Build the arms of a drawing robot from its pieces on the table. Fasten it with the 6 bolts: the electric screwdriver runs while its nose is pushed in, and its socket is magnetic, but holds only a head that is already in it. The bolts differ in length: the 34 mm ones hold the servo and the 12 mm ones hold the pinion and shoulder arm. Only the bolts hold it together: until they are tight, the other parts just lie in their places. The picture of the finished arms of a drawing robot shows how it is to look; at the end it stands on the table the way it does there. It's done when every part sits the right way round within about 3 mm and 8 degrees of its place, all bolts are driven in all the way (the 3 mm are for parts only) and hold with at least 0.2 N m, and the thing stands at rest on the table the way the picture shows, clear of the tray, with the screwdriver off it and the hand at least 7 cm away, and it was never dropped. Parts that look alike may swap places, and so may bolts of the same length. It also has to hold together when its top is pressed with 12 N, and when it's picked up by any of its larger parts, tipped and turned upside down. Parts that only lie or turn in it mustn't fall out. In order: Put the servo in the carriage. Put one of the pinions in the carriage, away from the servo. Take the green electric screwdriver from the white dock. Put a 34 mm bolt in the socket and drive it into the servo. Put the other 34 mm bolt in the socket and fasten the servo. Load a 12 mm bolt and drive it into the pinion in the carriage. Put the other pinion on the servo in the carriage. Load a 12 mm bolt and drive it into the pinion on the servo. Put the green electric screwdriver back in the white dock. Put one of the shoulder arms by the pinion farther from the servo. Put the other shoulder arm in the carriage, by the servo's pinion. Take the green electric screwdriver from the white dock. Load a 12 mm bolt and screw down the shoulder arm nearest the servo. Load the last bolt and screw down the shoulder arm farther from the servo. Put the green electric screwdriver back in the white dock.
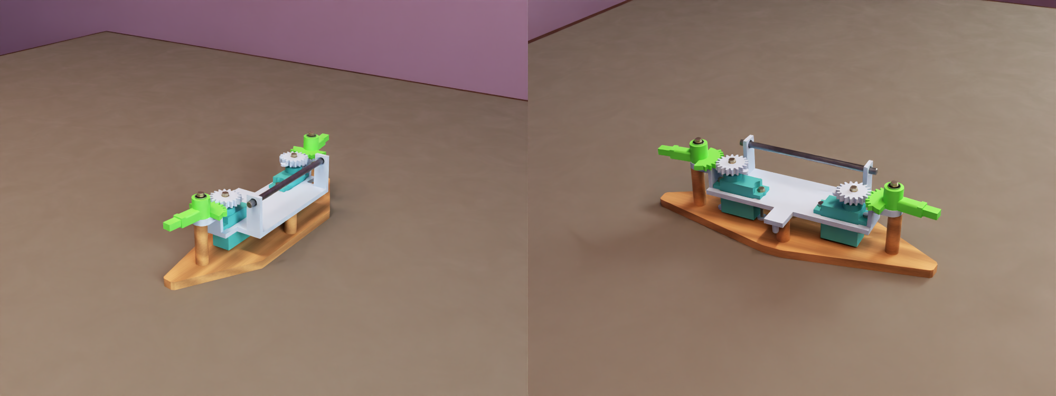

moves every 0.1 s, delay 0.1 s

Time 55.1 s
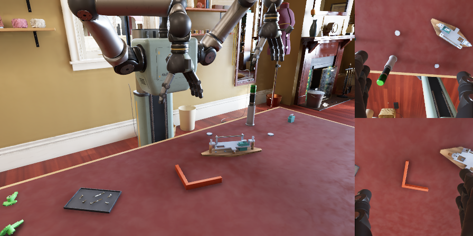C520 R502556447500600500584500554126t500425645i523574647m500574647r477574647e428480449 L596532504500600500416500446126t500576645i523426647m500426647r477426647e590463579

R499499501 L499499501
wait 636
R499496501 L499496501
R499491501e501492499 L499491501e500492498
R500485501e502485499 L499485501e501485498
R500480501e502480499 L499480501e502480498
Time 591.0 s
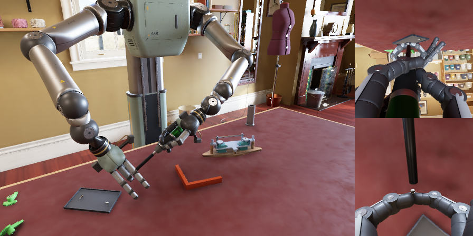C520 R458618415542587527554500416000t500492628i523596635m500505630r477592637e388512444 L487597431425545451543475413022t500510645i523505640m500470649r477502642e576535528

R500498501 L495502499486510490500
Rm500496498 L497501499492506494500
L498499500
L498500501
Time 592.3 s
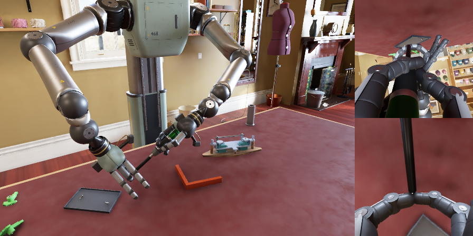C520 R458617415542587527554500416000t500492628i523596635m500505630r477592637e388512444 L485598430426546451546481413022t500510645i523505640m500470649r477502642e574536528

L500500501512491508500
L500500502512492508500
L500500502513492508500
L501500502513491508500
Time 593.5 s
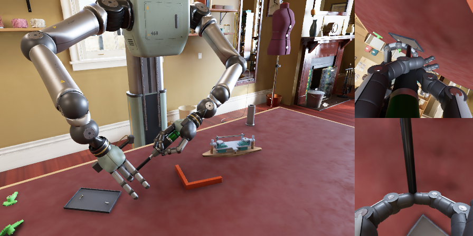C520 R458618415542587527554500416000t500492628i523596635m500505630r477592637e388512444 L486601431429548448570546446022t500510645i523505640m500470649r477502642e570544534

L500499503512492508500
L500499503512492508500
L500499502510493507500
L500499501503497503500
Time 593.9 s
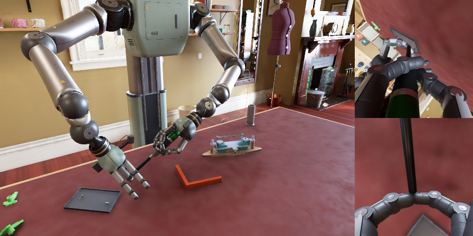C520 R458618415542587527554500416000t500492628i523596635m500505630r477592637e388512444 L486601431430549448569564466022t500510645i523505640m500470649r477501642e568546535

L499499501499501500500
R500498502
hold
L500499501499500500500
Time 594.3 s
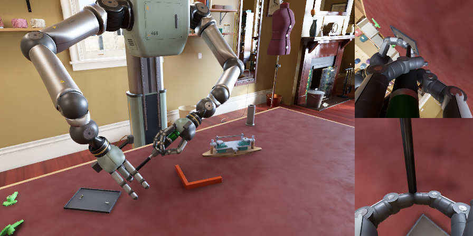C520 R457618415542587527554500416000t500492628i523596635m500505630r477592637e388512444 L485601431429549449569563465022t500510645i523505640m500470649r477501642e568546535

hold
hold
hold
L500498502
L501497502
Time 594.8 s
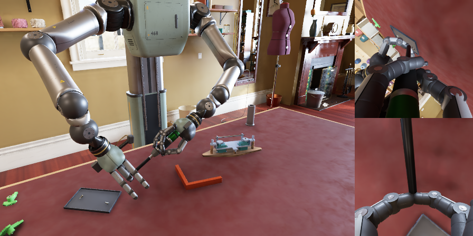C520 R458618415542587527554500416000t500492628i523596635m500505630r477592637e388512444 L485601431429548448569563465022t500510645i523505640m500470649r477501642e568546535

L502497502
R500499501 L502497502
hold
L501497502
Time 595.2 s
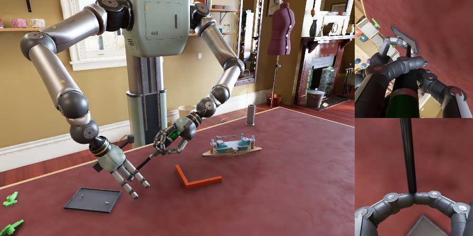C520 R458618415542586527554500416000t500492628i523596635m500505630r477592637e388512444 L486601432429548448569563465022t500510645i523505640m500470649r477501642e569546535

hold
L501498502500500500500t500476487
hold
Rt500502499m500498499 Lr500500501
Rt500501500m500499500
Rt500499500m500501500
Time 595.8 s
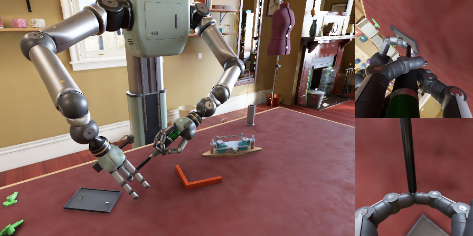C520 R458618415542587527554500416000t500492628i523596635m500505630r477592637e388512444 L486601432430549448569563465022t500510645i523505640m500470649r477501643e569546535

hold
Rt500498500m500501500
Rt500498500m500502500 Lr500501499
Rt500496500m500504500
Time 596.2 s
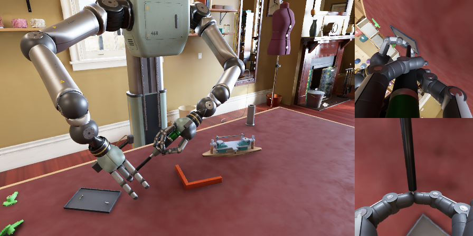C520 R457618415542587527554500416000t500490628i523596635m500507630r477592637e388512444 L486601432430549448569563465022t500510645i523505640m500470649r477501643e569546535

hold
Ri500503497m500504500r500505497 Lr500499500
Rt500498500i500505496r500507495
Rr500508494
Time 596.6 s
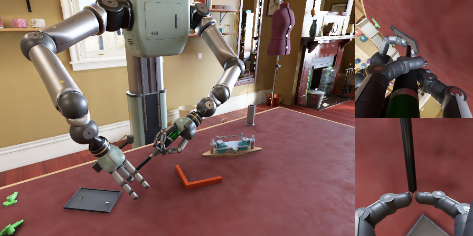C520 R458618415542587527554500416006t500487628i523597634m500511630r477596635e388512444 L486601432430549448569563465022t500510645i523505640m500470649r477501642e569546535

Rr500506495
Rt500497500i500504496m500503500
Rt500496500m500504500r500503498
Rt500496501i500503497
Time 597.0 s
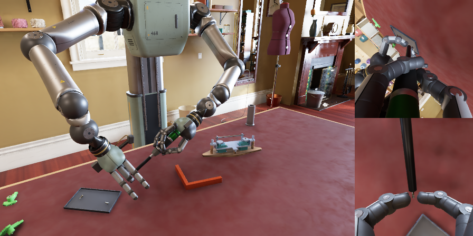C520 R458618415542587527554500416011t500485628i523599632m500514630r477602630e388512444 L486601432430549448569563465022t500510645i523505640m500470649r477501642e569546535

hold
R500498501
R499496500
R497493499i500504496
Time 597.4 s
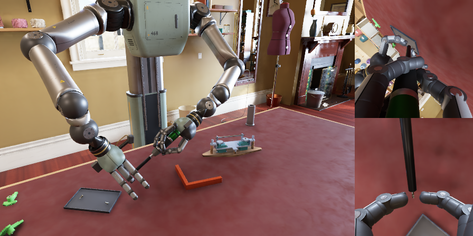C520 R457617415542587527554500416015t500483629i523600632m500515630r477603629e388512444 L486601432430549448569563465022t500510645i523505640m500470649r477501642e569546535

R496490499
R496489499
R497490499
R498493500
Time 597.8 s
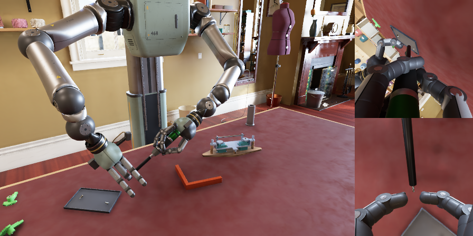C520 R456613414542587527554500416015t500482629i523600632m500515630r477603629e386510444 L486601432430549448569563465022t500510645i523505640m500470649r477501642e569546535

hold
hold
R500499501
hold
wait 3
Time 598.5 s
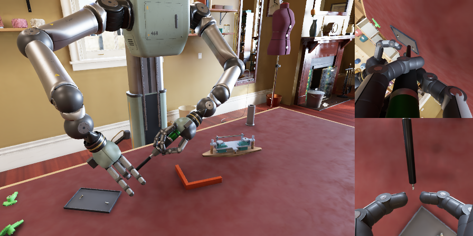C520 R455613413542587527554500416015t500482629i523600632m500515630r477603629e386510444 L486601432430549448569563465022t500510645i523505640m500470649r477501642e569546535

hold
hold
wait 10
L502497502500500499500
L505494504500501497500
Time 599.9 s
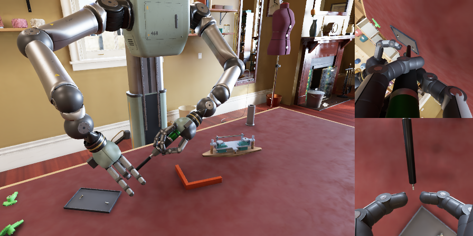C520 R455613413542587527554500416015t500482629i523600632m500515630r477603629e386510444 L486601432430549448569563465022t500510645i523505640m500470649r477501642e569546536

L510489508500502494500
L516484512500504490500
L523479516500506486500
L528474518500507484500
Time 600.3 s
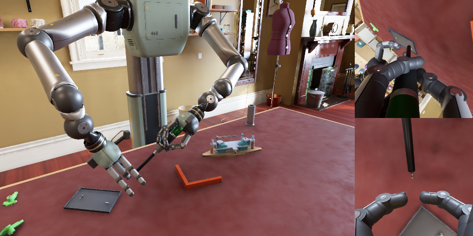C520 R455613413542587527554500416015t500482629i523600632m500515630r477603629e386510444 L493595436435559452576552461022t500510645i523505640m500470649r477501642e577540536

L531472519501508482500
L533472519502510481500
L534474519503511481500
L534477521503511481500
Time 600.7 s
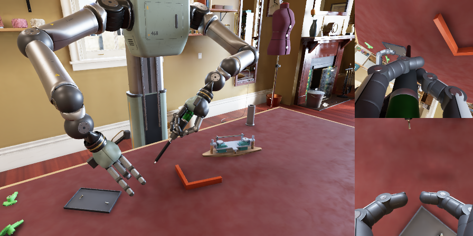C520 R455613413542587527554500416015t500482629i523600632m500515630r477603629e386510444 L505585443446574460581534452022t500510645i523505640m500470649r477501642e588526533

L533479522503512481500
L535479523504513481500
L535480523505513481500e509460488
L535481522506513482500e508452487
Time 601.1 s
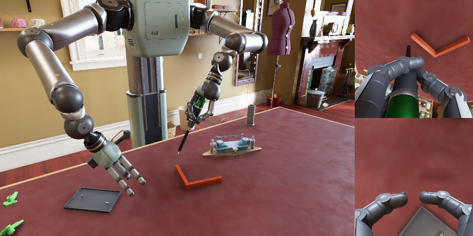C520 R455613413542587527554500416015t500482629i523600632m500515630r477603629e386510444 L520577452463588471578513439022t500510645i523505640m500470649r477501642e593510530

L535483522507514482500e506443487
L536484523508514483500e503439488
L534487522508514484500e498442489
Re503502498 L530493520507512486500e494452490
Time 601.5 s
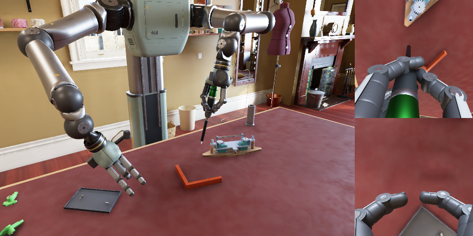C520 R455613413542587527554500416015t500482629i523600632m500515630r477603629e386509444 L536571461483597486565501424022t500510645i523505640m500470649r477501642e595486526

L524498515506510489500e492464491
L516504511505507493500e492481493
L510504505503504496500
L504507504e495496495
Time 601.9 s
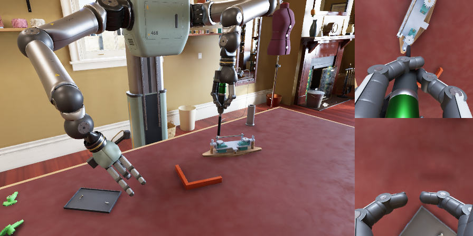C520 R455613413542587527554500416015t500482629i523600632m500515630r477603629e386510445 L545571467495600495555498416022t500510645i523505640m500470649r477501642e593476524

L501503502r500501500
L500501502
hold
hold
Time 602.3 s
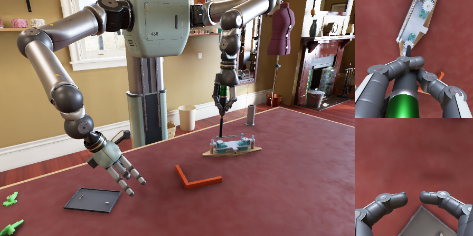C520 R455613413542587527554500416015t500482629i523600632m500515630r477603629e386510445 L546573467496600496554498416022t500510645i523505640m500470649r477501643e592475523

hold
hold
hold
hold
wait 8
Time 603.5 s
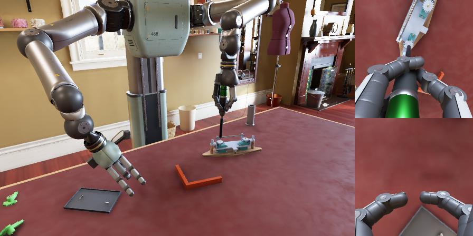C520 R455613413542587527554500416015t500482629i523600632m500515630r477603629e386510445 L546573467496600496554498416022t500510645i523505640m500470649r477501643e592475523

hold
hold
hold
hold
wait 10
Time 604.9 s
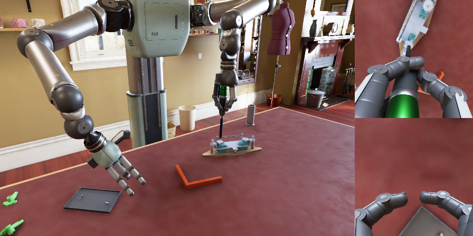C520 R455613413542587527554500416015t500482629i523600632m500515630r477603629e386510445 L546573467496600496554498416022t500510645i523505640m500470649r477501643e592475523

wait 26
Lr500501499
hold
hold
hold
hold
hold
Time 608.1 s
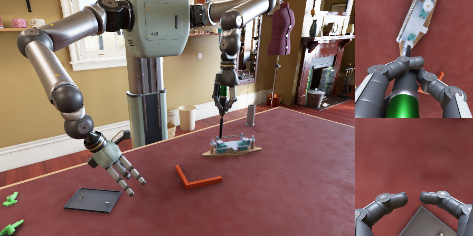C520 R455613413542587527554500416015t500482629i523600632m500515630r477603629e386510445 L546573467496600496554498416022t500510645i523505640m500470649r477502642e592475523

hold
hold
hold
hold
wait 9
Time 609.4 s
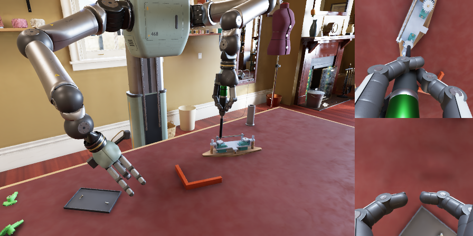C520 R455613413542587527554500416015t500482629i523600632m500515630r477603629e386510445 L546573467496600496554498416022t500510645i523505640m500470649r477502642e592475523

hold
hold
Lr500500501
hold
hold
Lr500501499
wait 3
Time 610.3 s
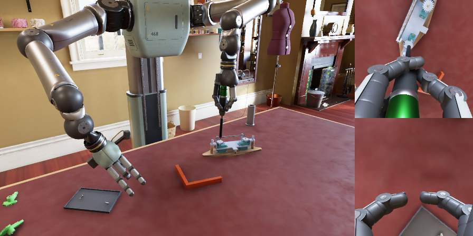C520 R455613413542587527554500416015t500482629i523600632m500515630r477603629e386510445 L546573467496600496554498416022t500510645i523505640m500470649r477501642e592475523

hold
hold
hold
hold
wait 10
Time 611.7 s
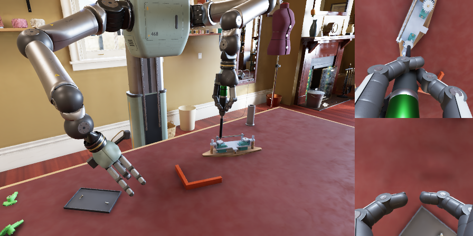C520 R455613413542587527554500416015t500482629i523600632m500515630r477603629e386510445 L546573467496600496554498416022t500510645i523505640m500470649r477501642e592475523

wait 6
L499499502499500499500
L497500503
L497500503500500499500
L499501503500500499500
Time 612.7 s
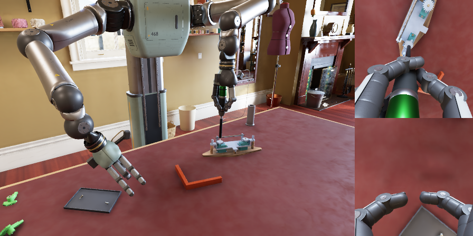C520 R455613413542587527554500416015t500482629i523600632m500515630r477603629e386510445 L545573467498600495554497416022t500510645i523505640m500470649r477501642e592475522

L500501502
hold
L500500502
hold
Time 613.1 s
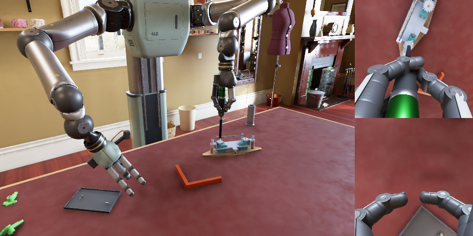C520 R455613413542587527554500416015t500482629i523600632m500515630r477603629e386510445 L545574467498600495554497416022t500510645i523505640m500470649r477501642e592475522

L500500502
L500501501
L500501501
L500501501
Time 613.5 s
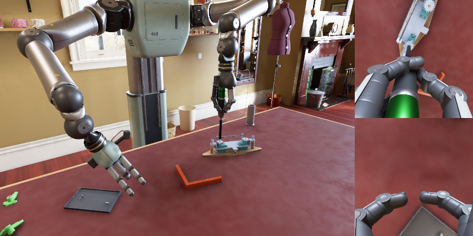C520 R455613413542587527554500416015t500482629i523600632m500515630r477603629e386510445 L545575467498600495554497416022t500510645i523505640m500470649r477502642e592476522

L500499502
L500498502
hold
hold
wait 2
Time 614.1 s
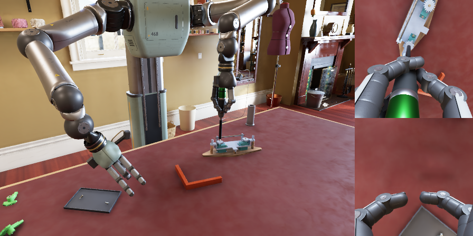C520 R455613413542587527554500416015t500482629i523600632m500515630r477603629e386510445 L545575467498600495554497416022t500510645i523505640m500470649r477502642e592476522

hold
L502499501
L503500501
L503500501
Li500501500
L498499503
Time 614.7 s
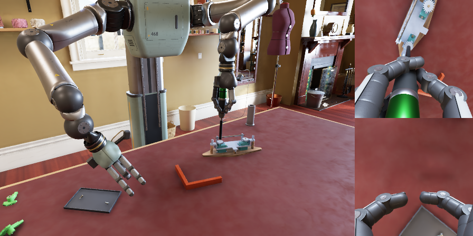C520 R455613413542587527554500416015t500482629i523600632m500515630r477603629e386510445 L546575467498600495554497416022t500510645i523505640m500470649r477502642e592476522

L495499504
L496499504
L498500502
L501500500
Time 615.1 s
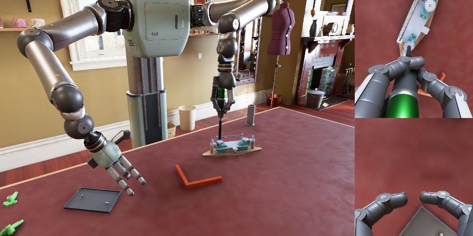C520 R455613413542587527554500416015t500482629i523600632m500515630r477603629e386510445 L544576468499600495554496416022t500510645i523506640m500470649r477502642e592477522

L503500497
hold
L501499500
L500499504
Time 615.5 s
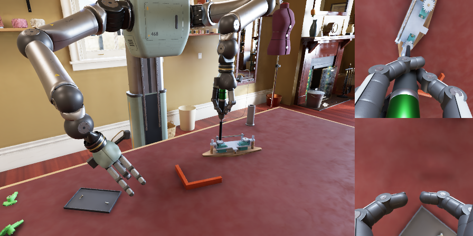C520 R455613413542587527554500416015t500482629i523600632m500515630r477603629e386510445 L545576467498600495554497416022t500510645i523506640m500470649r477502642e591477522

L500500507
hold
hold
L500499501
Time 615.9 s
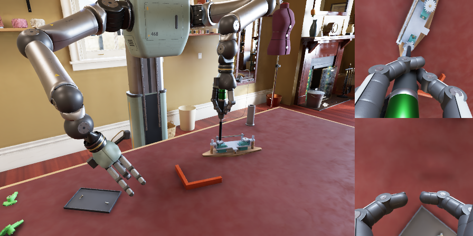C520 R455613413542587527554500416015t500482629i523600632m500515630r477603629e386510445 L545577468498600495554496416022t500510645i523506640m500470649r477502642e592477522

L500500500
hold
L500499501
hold
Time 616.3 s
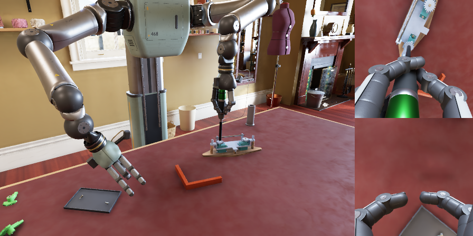C520 R455613413542587527554500416015t500482629i523600632m500515630r477603629e386510445 L545577468498600495554497416022t500510645i523506640m500470649r477502642e592477522

hold
Le504534503
L500500501
L501504503
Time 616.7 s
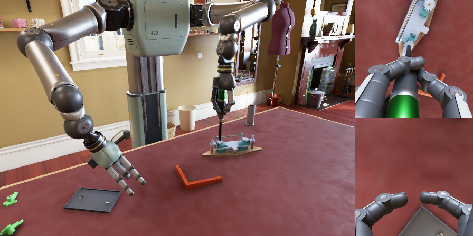C520 R455613413542587527554500416015t500482629i523600632m500515630r477603629e386509444 L545577467498600495554497416022t500510645i523506640m500470649r477502642e593486523

L500504502
L499505502
hold
L501504502
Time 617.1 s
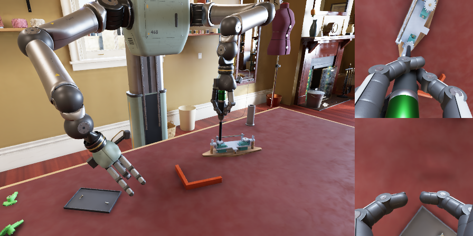C520 R455613414542587527554500416015t500482629i523600632m500515630r477603629e386509444 L545578467498600495554497416022t500510645i523506640m500470649r477502642e593486523

L501505502
hold
L501504503
L501505503
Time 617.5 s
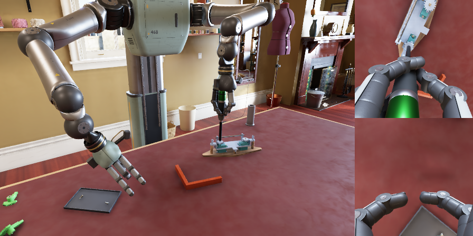C520 R455613414542587527554500416015t500482629i523600632m500515630r477603629e386509444 L545578467498600495554497416022t500510645i523506640m500470649r477502642e593487523

hold
hold
L501506502
hold
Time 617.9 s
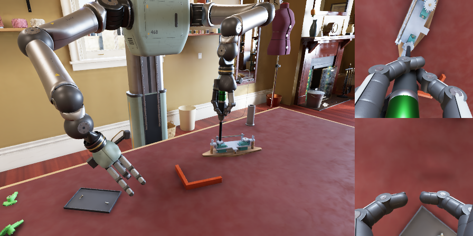C520 R455613414542587527554500416015t500482629i523600632m500515630r477603629e387509444 L545578467498600495554497416022t500509645i523506640m500470649r477502642e593487523

L500505503
hold
hold
L500506503
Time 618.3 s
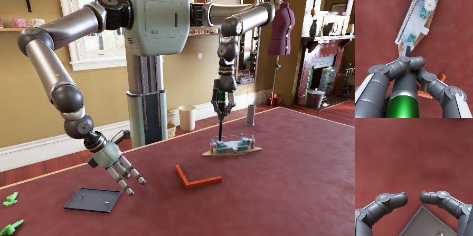C520 R455613414542587527554500416015t500482629i523600632m500515630r477603629e387509444 L545578467498600495554497416022t500509645i523506640m500470649r477502642e593487523

hold
hold
hold
hold
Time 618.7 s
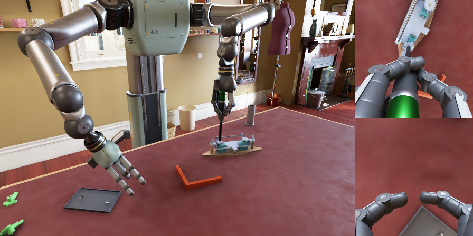C520 R455613414542587527554500416015t500482629i523600632m500515630r477603629e387509444 L545579467498600495554497416022t500509645i523506640m500470649r477502642e593487523

hold
hold
hold
hold
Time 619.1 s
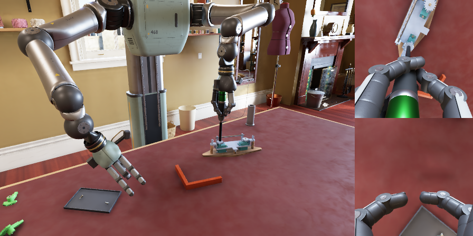C520 R455613414542587527554500416015t500482629i523600632m500515630r477603629e387509444 L545579467498600495554497416022t500509645i523506640m500470649r477502642e593487523

hold
L501506503
hold
hold
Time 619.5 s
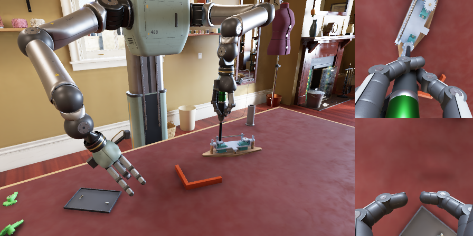C520 R455613414542587527554500416015t500482629i523600632m500515630r477603629e386509444 L545579467498600495554497416022t500509645i523506640m500470649r477502642e593487523

hold
hold
hold
hold
